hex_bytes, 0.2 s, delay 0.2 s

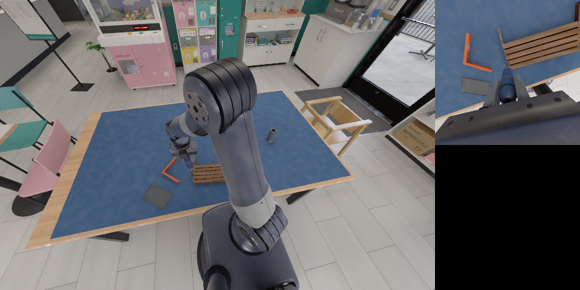R -146 618 372, 1 100 0, 100 -1 9, 30. Base. Camera 835, 0 80 60, 100 0 0

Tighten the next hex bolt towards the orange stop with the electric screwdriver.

800800800800800800FFE800800800
